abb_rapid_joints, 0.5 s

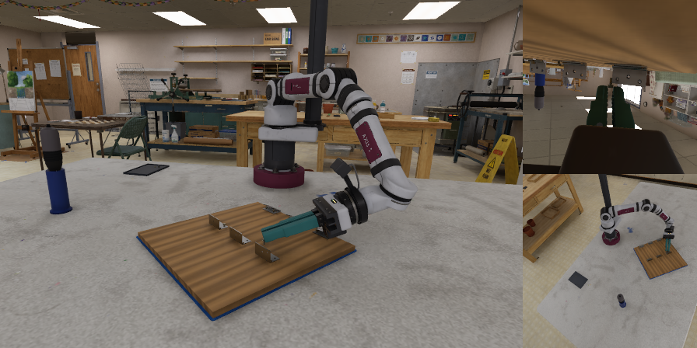R joints -33 80 59 -101 103 -72, 503 60 48, 32 -90 -30, 94 34 0, 5. Camera 1015 151 295, -95 -20 -26, -21 98 2
MoveAbsJ [-33.3,80.2,58.6,-100.9,103.2,-72.3], vmax, fine, tool0;
g_MoveTo 5.0;

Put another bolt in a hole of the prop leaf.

MoveAbsJ [-33.3,81.7,57.5,-100.9,102.7,-72.0], vmax, fine, tool0;
g_MoveTo 6.5;
